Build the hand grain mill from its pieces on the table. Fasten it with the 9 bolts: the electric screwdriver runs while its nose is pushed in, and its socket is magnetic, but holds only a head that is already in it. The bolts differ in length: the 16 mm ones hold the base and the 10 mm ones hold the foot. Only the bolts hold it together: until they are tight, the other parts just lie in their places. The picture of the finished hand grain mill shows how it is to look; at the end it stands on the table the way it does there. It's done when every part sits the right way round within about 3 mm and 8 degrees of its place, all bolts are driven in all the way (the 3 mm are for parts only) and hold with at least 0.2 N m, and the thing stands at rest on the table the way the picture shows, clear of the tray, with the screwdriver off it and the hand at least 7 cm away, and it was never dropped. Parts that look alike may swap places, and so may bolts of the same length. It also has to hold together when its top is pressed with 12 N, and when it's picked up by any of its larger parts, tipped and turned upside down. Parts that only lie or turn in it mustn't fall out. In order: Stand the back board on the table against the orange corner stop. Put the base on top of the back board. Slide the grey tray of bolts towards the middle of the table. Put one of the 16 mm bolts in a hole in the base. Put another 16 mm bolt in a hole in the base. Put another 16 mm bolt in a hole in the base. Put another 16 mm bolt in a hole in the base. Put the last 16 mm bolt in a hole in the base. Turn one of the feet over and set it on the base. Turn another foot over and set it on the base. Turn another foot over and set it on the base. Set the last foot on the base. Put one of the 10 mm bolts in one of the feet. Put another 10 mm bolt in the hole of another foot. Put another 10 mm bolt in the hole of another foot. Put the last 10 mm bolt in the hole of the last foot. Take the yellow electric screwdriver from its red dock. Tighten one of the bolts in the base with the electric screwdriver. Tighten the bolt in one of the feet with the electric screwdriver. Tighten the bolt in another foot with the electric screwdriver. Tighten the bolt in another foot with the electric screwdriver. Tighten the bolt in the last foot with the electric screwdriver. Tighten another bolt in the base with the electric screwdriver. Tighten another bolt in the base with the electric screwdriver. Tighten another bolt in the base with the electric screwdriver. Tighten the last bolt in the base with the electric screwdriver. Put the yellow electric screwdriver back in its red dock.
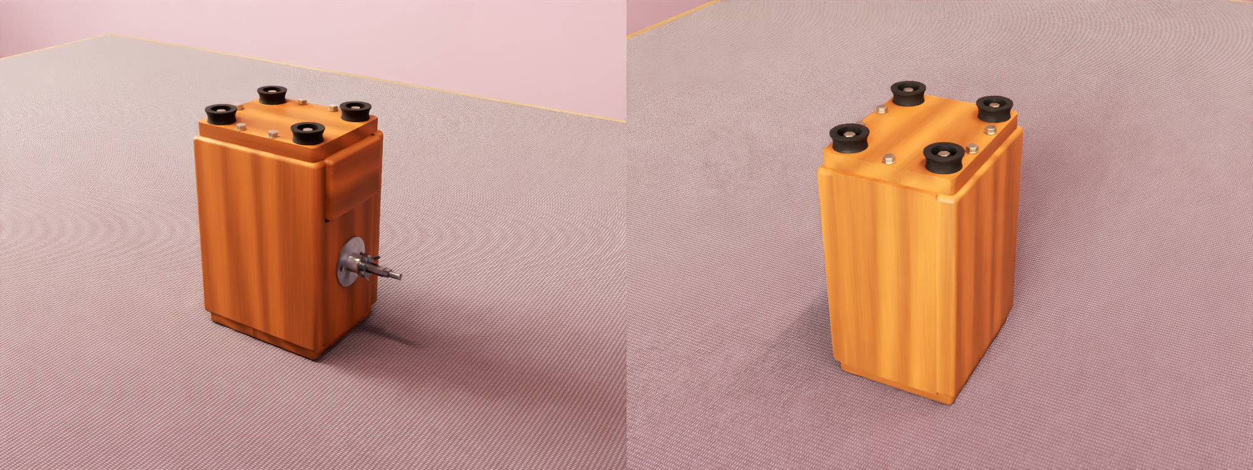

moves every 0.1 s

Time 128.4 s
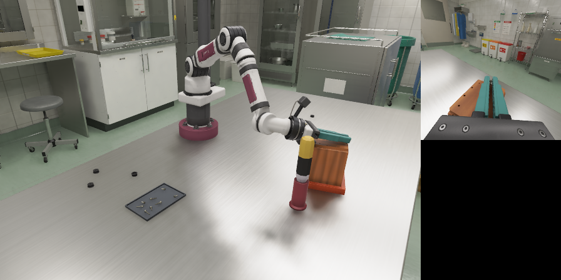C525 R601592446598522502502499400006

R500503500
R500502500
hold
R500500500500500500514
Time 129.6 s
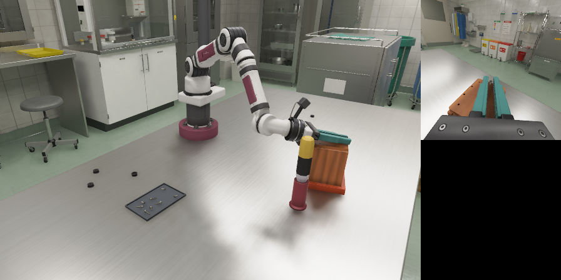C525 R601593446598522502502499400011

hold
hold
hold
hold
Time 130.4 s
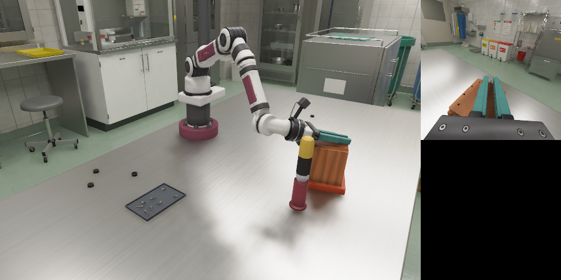C525 R601593446598522502502499400011

hold
hold
hold
hold
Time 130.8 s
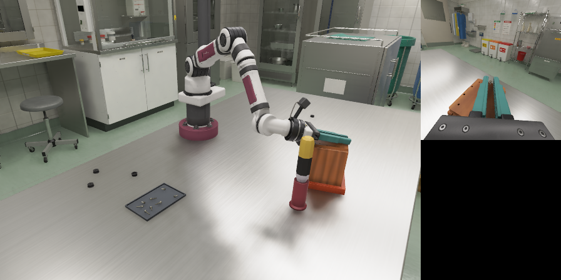C525 R601593446598522502502499400011

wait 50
R499499500
R498496500
R496492500
R494489500
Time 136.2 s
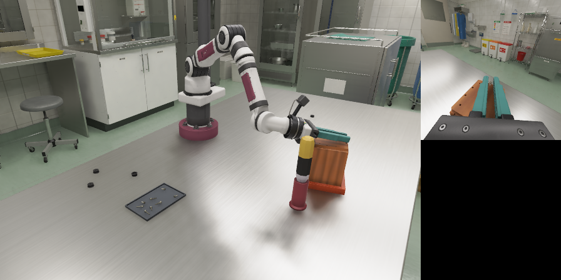C525 R599590446598522502502499400011

R491488499500500501500
R485491499500499503500
R477493500500498506500
R466494501500496509500
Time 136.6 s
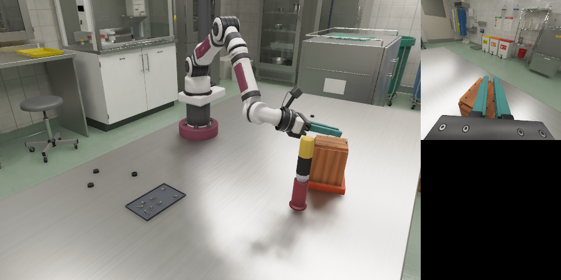C525 R591587446596528503503499400011

R456495502499495512504
R448497502499494515500
R444501500499493517500
R443507498498493519500
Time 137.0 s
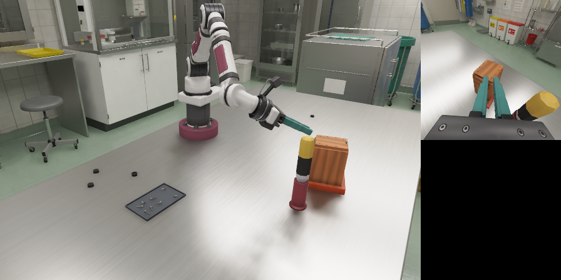C525 R568586446587548510512499401011

R443512495498493519504
R443516492498493519504
R444518490497493519500
R444519489496493518500
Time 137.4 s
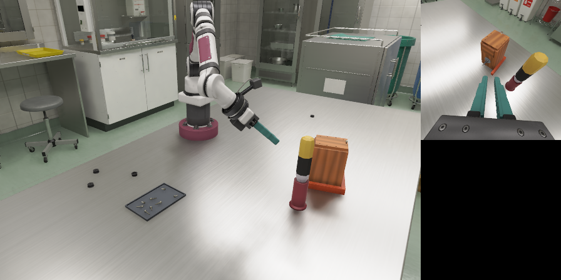C525 R544593443570570515521499402015

R444520489496494518500
R445520488496494518500
R447520487496494517503
R446520487495494517500
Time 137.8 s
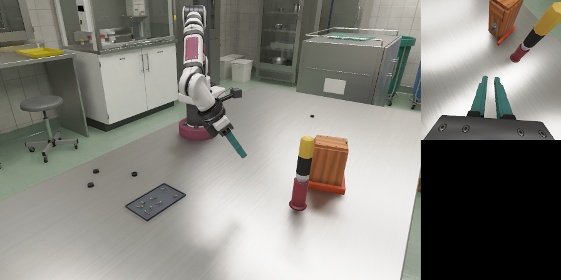C525 R521601438550585515530499405015

R446521487494494517500
R445522486494494518494
R445523486494494518500
R446523486494494517500
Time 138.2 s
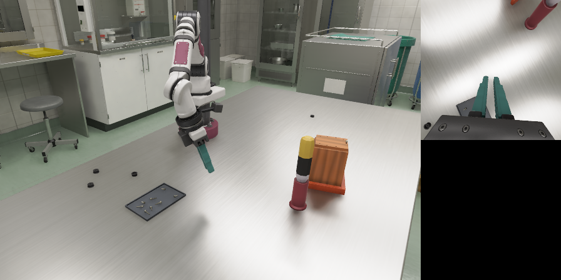C525 R500610433530595512537500407012

R446522485493494517500
R447523485492494517500
R450522486492494516500
R455520488493495514500
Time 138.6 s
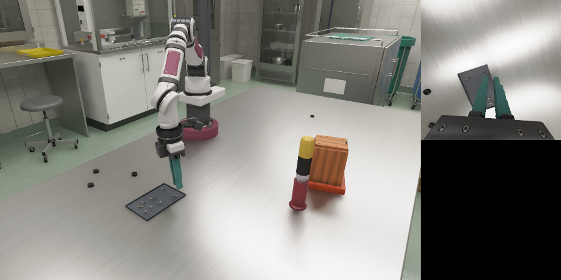C525 R475620426504600502546500411012

R462517490494496512500
R475514493495497509500
R486512496497498505500
R494512498
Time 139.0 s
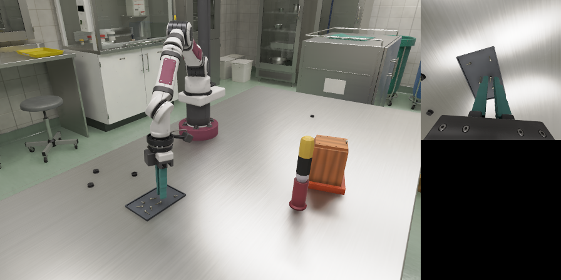C525 R465626424495600497549500413012

R498511499
R500508499499500501500
R500505500
R500502500
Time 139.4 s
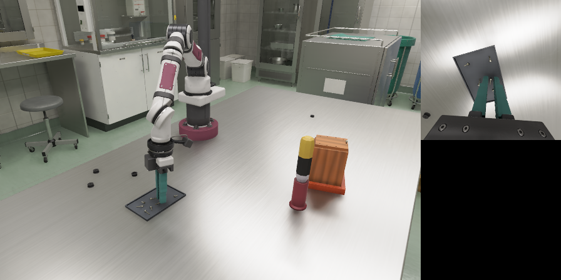C525 R465629424494600496549500413012

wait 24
R501501500
R501502501
R501502501
R500502500
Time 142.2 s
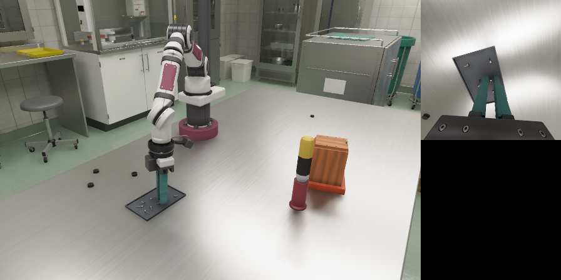C525 R465630424494600496549500413012

R500503500
R500503500
R500503500
hold
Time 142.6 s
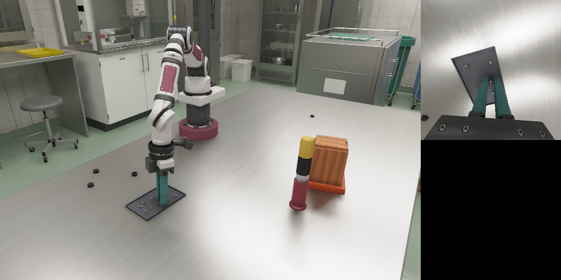C525 R465631424494600496549500413012

R500500500500500500488
R500500500
hold
hold
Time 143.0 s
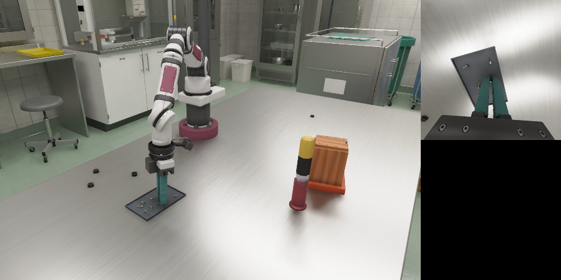C525 R465632424494600496549500413006

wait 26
R500499500
R500497500
R500494500
R501491500
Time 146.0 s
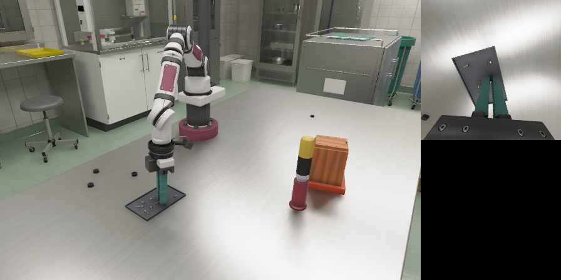C525 R465630424494600496549500413006

R505490501501500499500
R513490504503501496500
R522488507504501493500
R533483510506501490500
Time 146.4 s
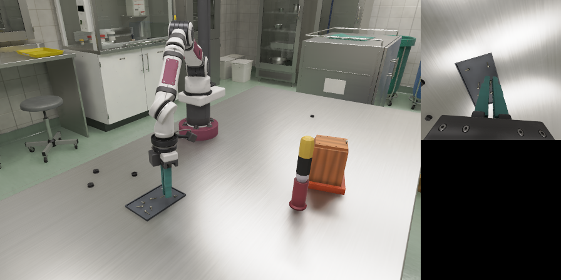C525 R471625426499600499549500413006

R543479513507501488500
R547477515508501486500
R549477517509502484500
R551475517509502483500
